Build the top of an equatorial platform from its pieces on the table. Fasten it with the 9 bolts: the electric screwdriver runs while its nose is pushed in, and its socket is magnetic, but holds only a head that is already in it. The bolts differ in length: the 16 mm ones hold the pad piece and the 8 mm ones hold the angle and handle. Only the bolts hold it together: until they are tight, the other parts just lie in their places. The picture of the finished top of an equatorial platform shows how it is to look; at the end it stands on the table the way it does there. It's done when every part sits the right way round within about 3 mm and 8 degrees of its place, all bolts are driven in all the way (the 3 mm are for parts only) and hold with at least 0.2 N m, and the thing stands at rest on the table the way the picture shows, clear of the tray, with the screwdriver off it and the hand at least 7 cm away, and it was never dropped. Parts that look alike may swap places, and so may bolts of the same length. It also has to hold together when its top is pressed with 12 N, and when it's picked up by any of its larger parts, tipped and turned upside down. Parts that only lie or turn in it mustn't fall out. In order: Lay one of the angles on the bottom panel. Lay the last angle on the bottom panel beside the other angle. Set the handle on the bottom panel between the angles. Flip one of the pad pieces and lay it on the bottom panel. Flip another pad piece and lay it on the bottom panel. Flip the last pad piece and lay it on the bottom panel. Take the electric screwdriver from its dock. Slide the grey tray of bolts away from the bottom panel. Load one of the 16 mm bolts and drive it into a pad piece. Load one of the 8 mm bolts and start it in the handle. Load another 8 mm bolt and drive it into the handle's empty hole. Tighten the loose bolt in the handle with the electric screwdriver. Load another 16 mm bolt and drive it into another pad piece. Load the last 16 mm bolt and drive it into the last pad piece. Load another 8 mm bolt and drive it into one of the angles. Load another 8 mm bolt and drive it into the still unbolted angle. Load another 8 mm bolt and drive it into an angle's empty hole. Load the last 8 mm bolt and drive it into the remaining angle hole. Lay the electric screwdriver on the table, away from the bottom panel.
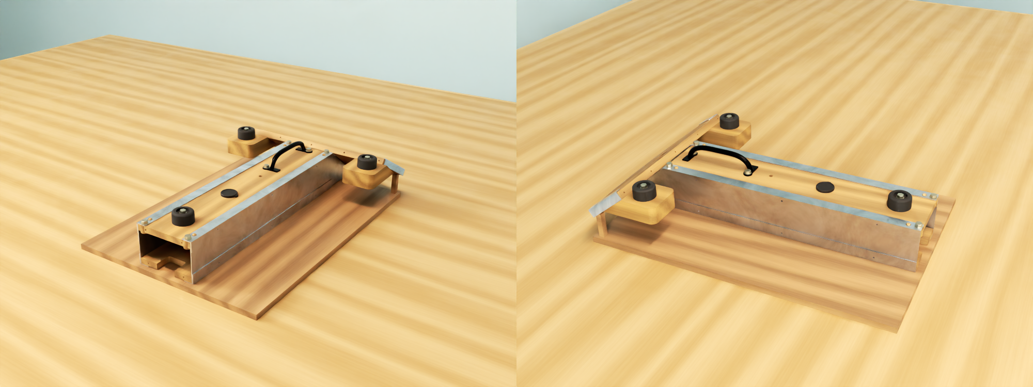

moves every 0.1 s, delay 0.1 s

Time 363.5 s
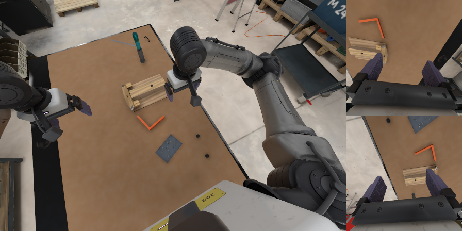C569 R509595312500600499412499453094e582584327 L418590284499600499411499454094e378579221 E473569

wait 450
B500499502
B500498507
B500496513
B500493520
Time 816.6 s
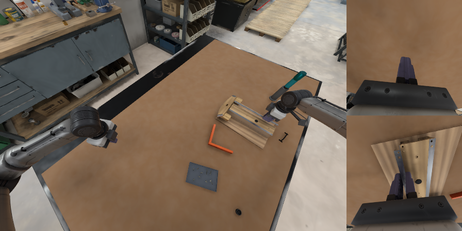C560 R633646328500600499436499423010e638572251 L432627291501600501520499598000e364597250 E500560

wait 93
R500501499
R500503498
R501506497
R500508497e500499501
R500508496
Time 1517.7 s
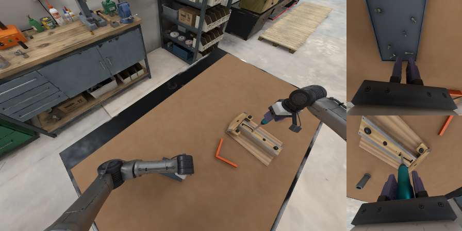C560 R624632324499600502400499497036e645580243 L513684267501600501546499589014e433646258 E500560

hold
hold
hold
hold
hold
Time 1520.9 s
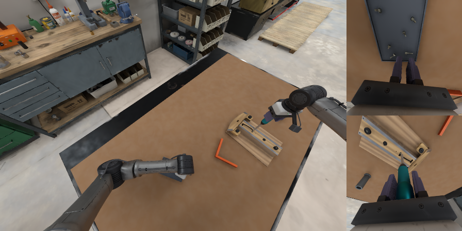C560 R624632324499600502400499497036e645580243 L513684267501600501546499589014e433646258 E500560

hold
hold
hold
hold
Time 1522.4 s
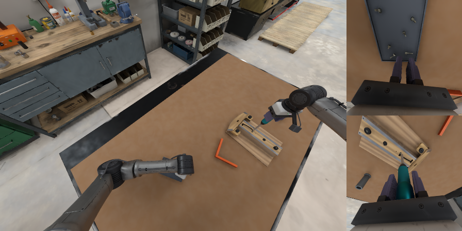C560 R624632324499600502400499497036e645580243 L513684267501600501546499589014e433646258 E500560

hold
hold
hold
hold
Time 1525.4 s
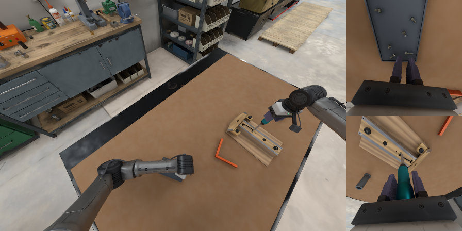C560 R624632324499600502400499497036e645580243 L513684267501600501546499589014e433646258 E500560

hold
hold
hold
hold
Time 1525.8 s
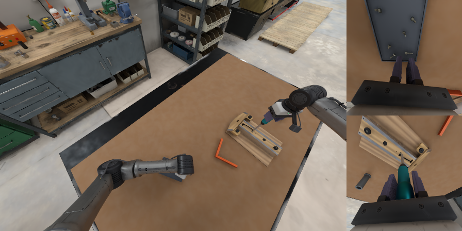C560 R624632324499600502400499497036e645580243 L513684267501600501546499589014e433646258 E500560

hold
hold
hold
hold
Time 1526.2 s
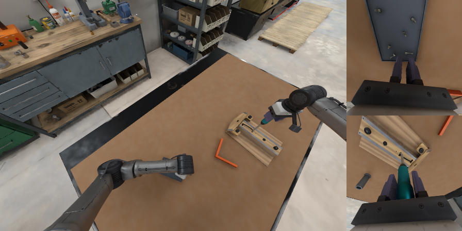C560 R624632324499600502400499497036e645580243 L513684267501600501546499589014e433646258 E500560

hold
hold
hold
hold
hold
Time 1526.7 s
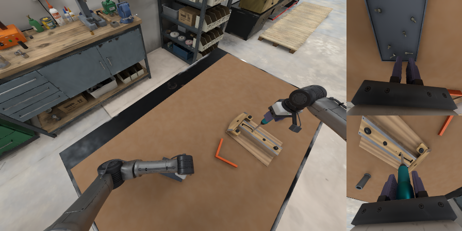C560 R624632324499600502400499497036e645580243 L513684267501600501546499589014e433646258 E500560

hold
hold
hold
hold
hold
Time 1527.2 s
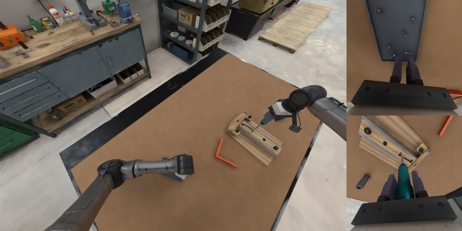C560 R624632324499600502400499497036e645580243 L513684267501600501546499589014e433646258 E500560

hold
hold
hold
hold
hold
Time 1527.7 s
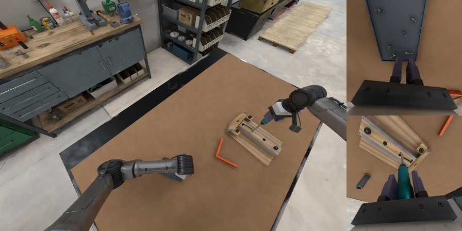C560 R624632324499600502400499497036e645580243 L513684267501600501546499589014e433646258 E500560

hold
hold
hold
hold
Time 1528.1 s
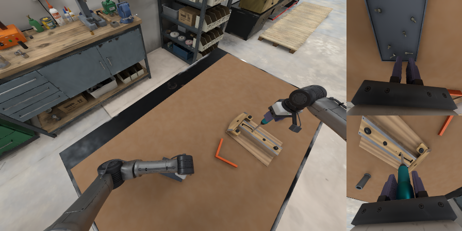C560 R624632324499600502400499497036e645580243 L513684267501600501546499589014e433646258 E500560

hold
hold
hold
hold
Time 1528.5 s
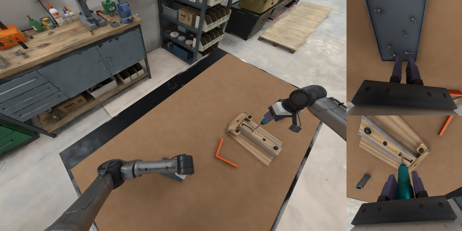C560 R624632324499600502400499497036e645580243 L513684267501600501546499589014e433646258 E500560

hold
hold
hold
hold
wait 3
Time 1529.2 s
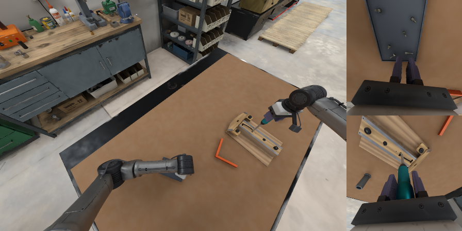C560 R624632324499600502400499497036e645580243 L513684267501600501546499589014e433646258 E500560

hold
hold
hold
hold
hold
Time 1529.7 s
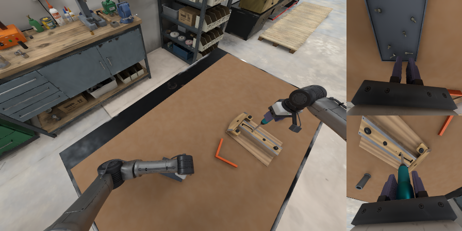C560 R624632324499600502400499497036e645580243 L513684267501600501546499589014e433646258 E500560

hold
hold
hold
hold
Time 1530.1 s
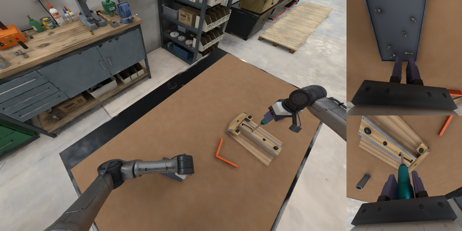C560 R624632324499600502400499497036e645580243 L513684267501600501546499589014e433646258 E500560

hold
hold
hold
hold
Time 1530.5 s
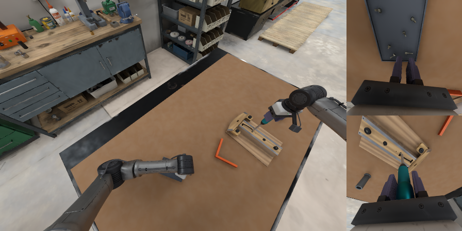C560 R624632324499600502400499497036e645580243 L513684267501600501546499589014e433646258 E500560

hold
hold
hold
hold
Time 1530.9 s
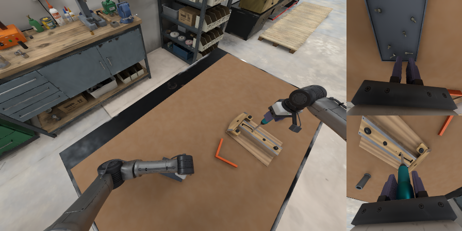C560 R624632324499600502400499497036e645580243 L513684267501600501546499589014e433646258 E500560

R501498500 L499498501500500499538
R501496500 L497496503500499498500
R500492500 L494492506500497496500
R500488500 L491486508499495493500
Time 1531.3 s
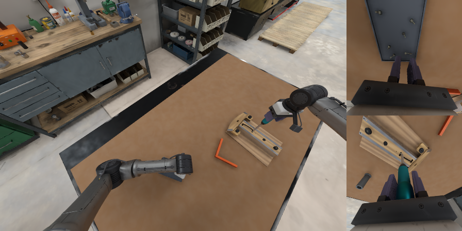C560 R625631324499600502400499497036e645580243 L512682268503600501545498589023e432645258 E500560

R498484500 L488480511499494491500
R494482500500500501500 L485475514499493489500
R487484499500500502500 L484470517499492487500
R479489497499500504500 L482468520498492487500
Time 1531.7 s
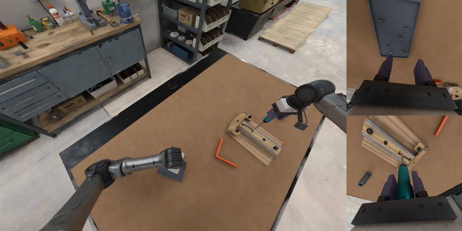C560 R623625324498600502400498498036e646578243 L507673273518598501535493593052e422644258 E500560

R470495495499500506500e499497502 L482466521497491486500
R462501494500499507500 L482465521497491485500
R457505493500499508500 L483466521497491485500
R456505492500500508500 L484468520496492486500
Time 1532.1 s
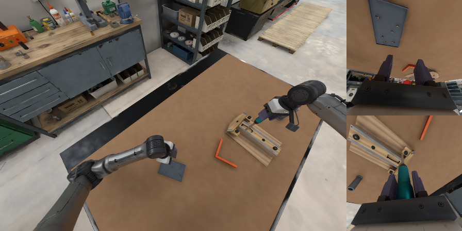C560 R609622319489599502401489498036e645576241 L498656281539592500522490597052e409638256 E500560

R457503491500500508500 L485467520495492485500
R456503491500500509500 L484466520495492485500
R455504491499500509500 L482467519495492486500
R457503491500500509500e495504508 L483469519495493486500
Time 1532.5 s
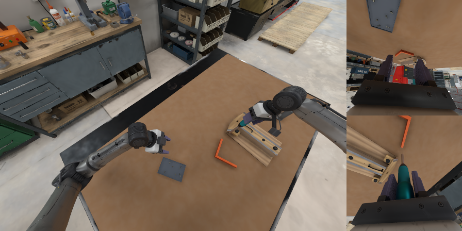C560 R589627317477597501403477497036e644582246 L491644290558581501506494600052e400637254 E500560

R458503492500500509500 L487475517495494488500e490498495
R457504492500500509500 L494484513496495491500
R456506491500500508500 L499492509497497493500
R457506491500500508500e492507512 L503498505499498496500
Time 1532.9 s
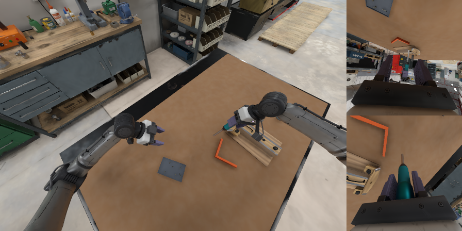C560 R570629313464593501407464497036e641585250 L486634297571571502497500600052e395635252 E500560

R457506491500499509500 L506502503499499498500
R457504491500499509500 L507504501
R456504492499500508500 L505503501
R455503492500500508500 L502502501
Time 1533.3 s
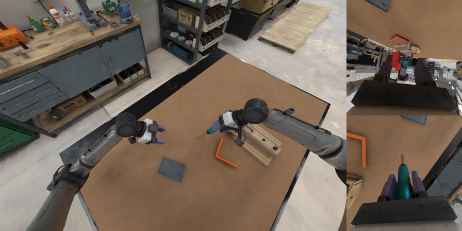C560 R551631308453588500412453497036e637589256 L489635298573569501496502600052e397636252 E500560

R455504493500500509500
R455504493500500509500
R455504493500500509500e481514517
R456505493500500509500
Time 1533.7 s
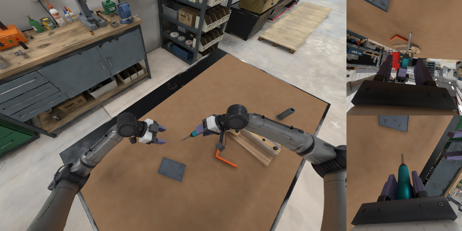C560 R530633305442581499419442497036e629596263 L489635298573569501496502600052e397636252 E500560

R457506493500500508500
R457505493500500508500
R460503494500500508500
R468502495500500507500
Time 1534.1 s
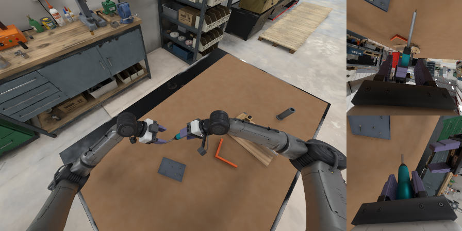C560 R511636301432573499427432497036e620604270 L489635298573569501496502600052e397636252 E500560

R478501497500500505500
R486501498500500503500
R492500500500500502500
R497499500
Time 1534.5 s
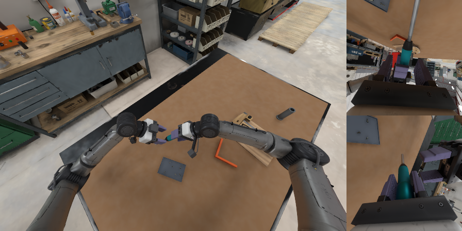C560 R502636300427569499431427498036e613609272 L489635298573569501496502600052e397636252 E500560

L500500500
hold
hold
hold
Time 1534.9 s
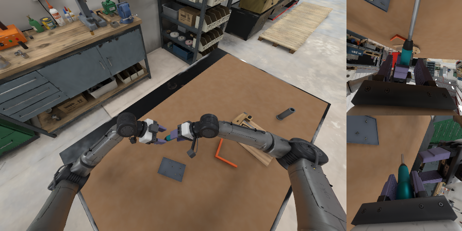C560 R502636300427568498432427498036e612609273 L489635298573569501496502600052e397636252 E500560

hold
hold
hold
hold
hold
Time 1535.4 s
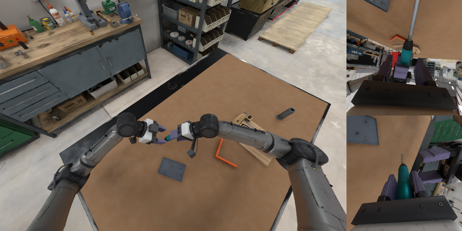C560 R502636300427568498432427498036e612609273 L489635298573569501496502600052e397636252 E500560

hold
hold
hold
hold
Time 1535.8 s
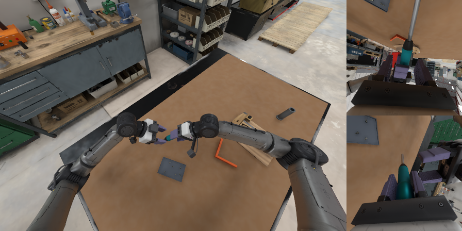C560 R502636300427568498432427498036e612609273 L489635298573569501496502600052e397636252 E500560

hold
hold
hold
hold
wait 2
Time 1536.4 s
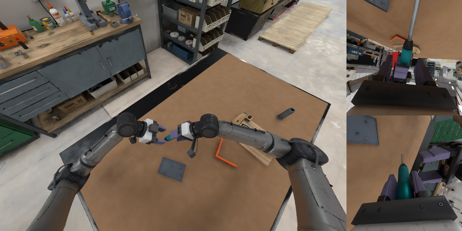C560 R502636300427568498432427498036e612609273 L489635298573569501496502600052e397636252 E500560

hold
hold
hold
hold
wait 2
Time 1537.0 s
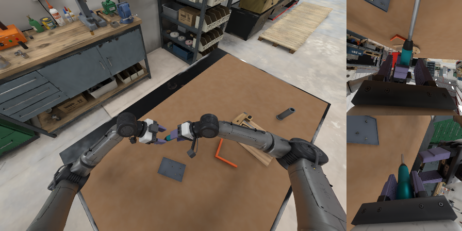C560 R502636300427568498432427498036e612609273 L489635298573569501496502600052e397636252 E500560

hold
hold
hold
hold
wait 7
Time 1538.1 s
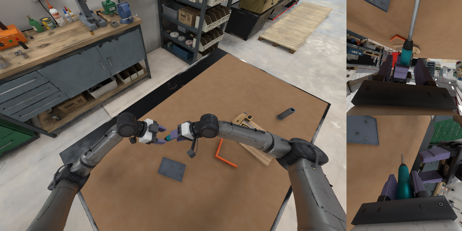C560 R502636300427568498432427498036e612609273 L489635298573569501496502600052e397636252 E500560

hold
hold
hold
hold
hold
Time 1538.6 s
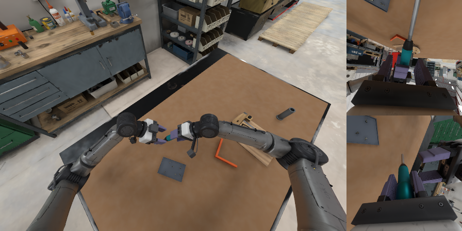C560 R502636300427568498432427498036e612609273 L489635298573569501496502600052e397636252 E500560

hold
hold
hold
hold
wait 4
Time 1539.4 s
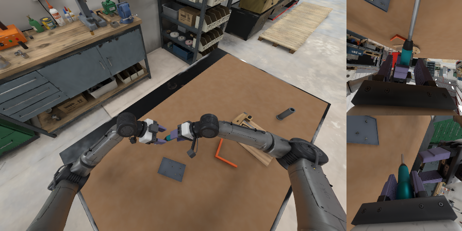C560 R502636300427568498432427498036e612609273 L489635298573569501496502600052e397636252 E500560

hold
hold
hold
hold
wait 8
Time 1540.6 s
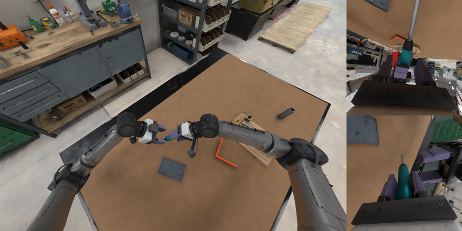C560 R502636300427568498432427498036e612609273 L489635298573569501496502600052e397636252 E500560

hold
hold
hold
hold
hold
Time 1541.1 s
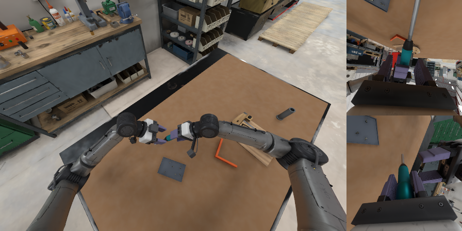C560 R502636300427568498432427498036e612609273 L489635298573569501496502600052e397636252 E500560

hold
hold
hold
hold
hold
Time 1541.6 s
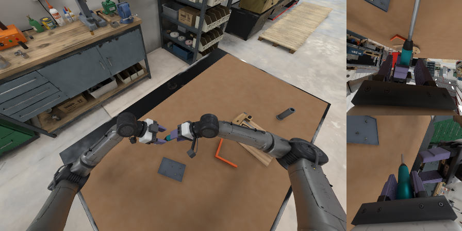C560 R502636300427568498432427498036e612609273 L489635298573569501496502600052e397636252 E500560

hold
hold
hold
hold
hold
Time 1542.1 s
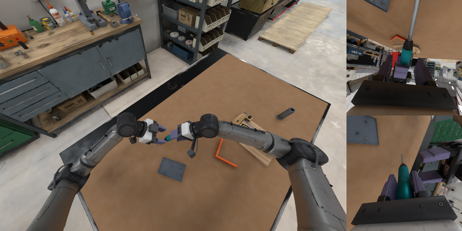C560 R502636300427568498432427498036e612609273 L489635298573569501496502600052e397636252 E500560

hold
hold
hold
hold
hold
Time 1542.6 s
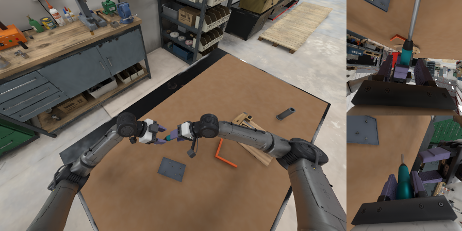C560 R502636300427568498432427498036e612609273 L489635298573569501496502600052e397636252 E500560

hold
hold
hold
hold
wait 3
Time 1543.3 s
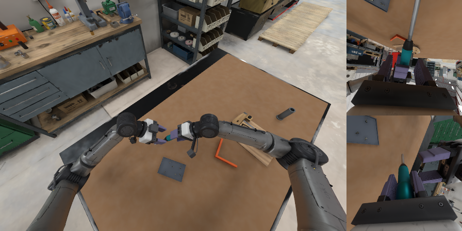C560 R502636300427568498432427498036e612609273 L489635298573569501496502600052e397636252 E500560

hold
hold
hold
hold
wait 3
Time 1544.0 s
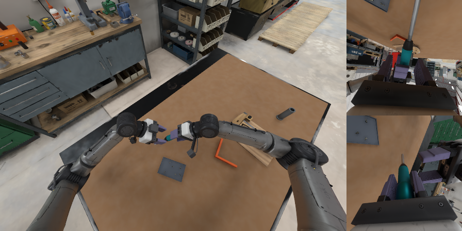C560 R502636300427568498432427498036e612609273 L489635298573569501496502600052e397636252 E500560

hold
hold
hold
hold
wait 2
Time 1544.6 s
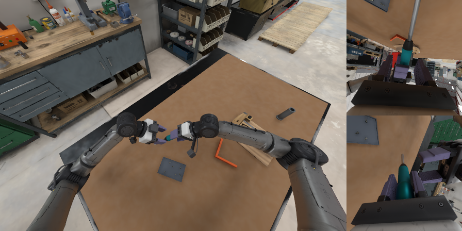C560 R502636300427568498432427498036e612609273 L489635298573569501496502600052e397636252 E500560

hold
hold
hold
hold
hold
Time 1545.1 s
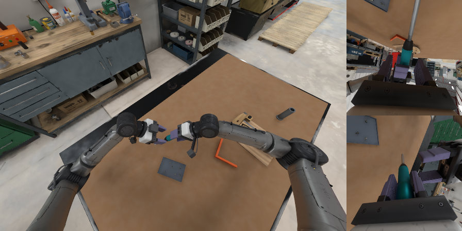C560 R502636300427568498432427498036e612609273 L489635298573569501496502600052e397636252 E500560

hold
hold
hold
hold
hold
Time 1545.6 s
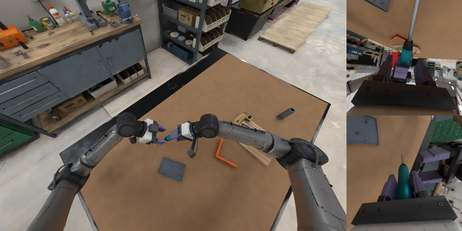C560 R502636300427568498432427498036e612609273 L489635298573569501496502600052e397636252 E500560

hold
hold
hold
hold
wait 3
